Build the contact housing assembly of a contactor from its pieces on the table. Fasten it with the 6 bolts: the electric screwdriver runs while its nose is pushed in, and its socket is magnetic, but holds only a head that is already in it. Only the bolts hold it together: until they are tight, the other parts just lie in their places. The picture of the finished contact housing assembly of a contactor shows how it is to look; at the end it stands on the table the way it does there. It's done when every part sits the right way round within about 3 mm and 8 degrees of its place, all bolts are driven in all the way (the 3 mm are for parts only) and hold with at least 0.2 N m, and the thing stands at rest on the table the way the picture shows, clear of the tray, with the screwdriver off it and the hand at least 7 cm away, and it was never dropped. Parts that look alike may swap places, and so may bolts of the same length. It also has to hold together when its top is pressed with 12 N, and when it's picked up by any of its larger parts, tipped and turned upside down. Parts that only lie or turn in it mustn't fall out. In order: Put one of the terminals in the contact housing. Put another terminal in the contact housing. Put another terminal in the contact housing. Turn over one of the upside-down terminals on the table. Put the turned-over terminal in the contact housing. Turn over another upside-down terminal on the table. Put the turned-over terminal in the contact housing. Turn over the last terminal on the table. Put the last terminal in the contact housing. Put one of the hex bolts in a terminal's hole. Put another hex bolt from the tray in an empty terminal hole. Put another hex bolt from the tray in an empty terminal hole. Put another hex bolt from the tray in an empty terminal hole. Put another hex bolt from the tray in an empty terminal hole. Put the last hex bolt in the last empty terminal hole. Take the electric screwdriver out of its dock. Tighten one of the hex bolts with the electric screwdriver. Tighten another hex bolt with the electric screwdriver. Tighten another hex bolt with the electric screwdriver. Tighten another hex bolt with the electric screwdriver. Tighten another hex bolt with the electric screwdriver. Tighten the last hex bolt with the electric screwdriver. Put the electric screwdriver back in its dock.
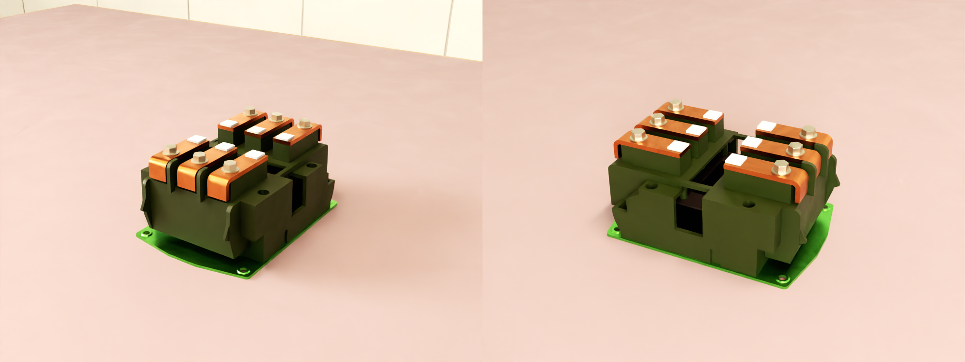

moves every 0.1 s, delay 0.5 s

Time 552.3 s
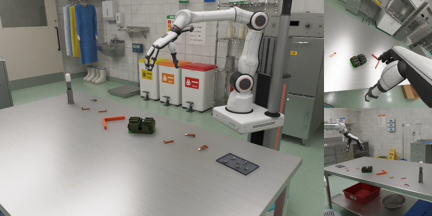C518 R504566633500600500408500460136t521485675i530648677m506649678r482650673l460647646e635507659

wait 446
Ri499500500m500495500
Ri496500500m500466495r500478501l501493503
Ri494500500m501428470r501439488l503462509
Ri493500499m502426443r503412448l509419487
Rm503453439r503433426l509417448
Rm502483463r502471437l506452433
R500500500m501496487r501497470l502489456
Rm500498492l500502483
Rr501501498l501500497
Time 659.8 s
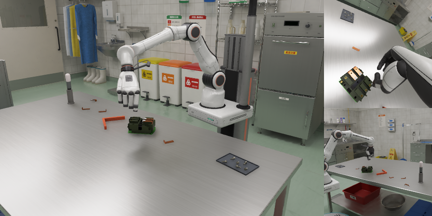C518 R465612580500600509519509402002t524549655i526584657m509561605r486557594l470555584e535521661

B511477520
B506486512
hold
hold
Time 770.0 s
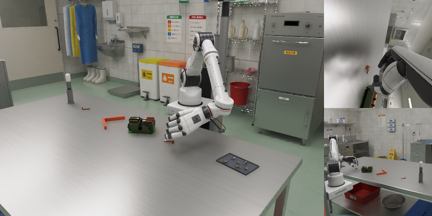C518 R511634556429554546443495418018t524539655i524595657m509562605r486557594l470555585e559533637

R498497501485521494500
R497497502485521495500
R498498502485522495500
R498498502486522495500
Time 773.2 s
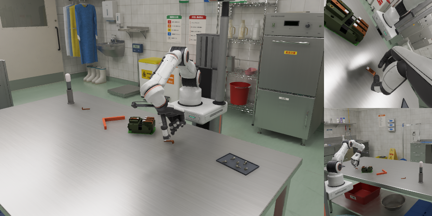C518 R514639555521597488544501590014t524542655i524592657m509562605r486557594l470555585e523552626

Rt500501499i500497499m500500499r500500499l500500499
Rt500503498i500495498m500500496r500500496l501501496
Rt501506498i501494498m500500495
Rt500501501i500502501m500500502r500500501l500500501
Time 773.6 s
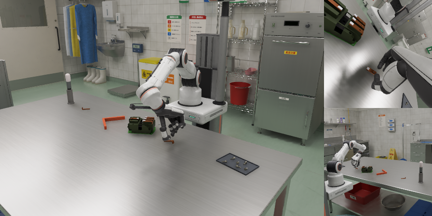C518 R514639555522597489548499588009t524545655i525587657m509562605r486557594l470555585e522553626

Rt500499501m499500503
hold
Rm500500502
Rm500500501
hold
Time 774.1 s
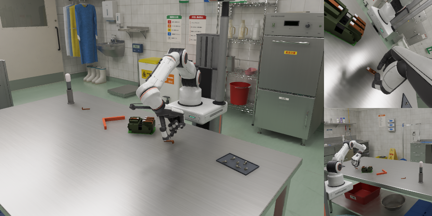C518 R514639555522597489548499588003t525548653i526583655m509562601r486557591l470556581e522553626

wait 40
R498501502
R496503504
R494506505
R493507506500500501500
R493508506
R496507504
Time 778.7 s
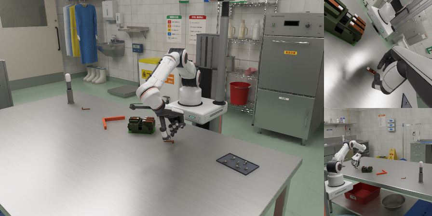C518 R514639555522597489548499588007t525546654i525587657m509562605r486557593l470555584e522553626

R498506502
R499504501
R500502502
hold
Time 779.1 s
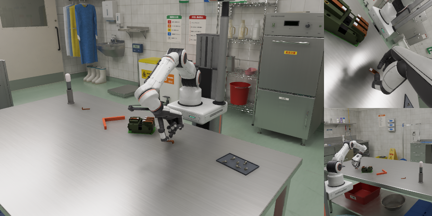C518 R512642557522597489548500588007t525546654i525587657m509562605r486557593l470555584e521553626

R500499501
hold
hold
hold
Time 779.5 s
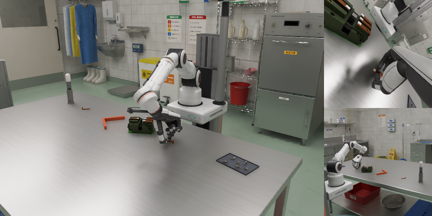C518 R510645557521597489548500588007t525546654i525587657m509562605r486557593l470555584e521554626

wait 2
Rt500502500i500497500
Rt500505500i500495500
Ri500495499
Rt500504500i501494499
Rt500503500i501495500
Ri501495500
Rt500499499i500499499
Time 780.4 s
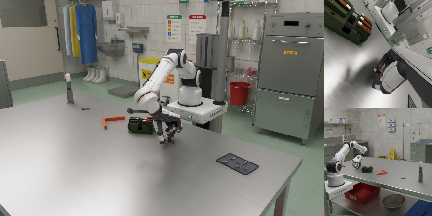C518 R510646557521597489548500588007t525546654i525587657m509562605r486557593l470555584e521554626

Rt500501498i500498497m500500497r499500498l501500498
Rt500502498i500498498m500500495r500500496l501501496
R500498501t500504499i500497499r500500496
R501496501m500500495r500500496l501501496
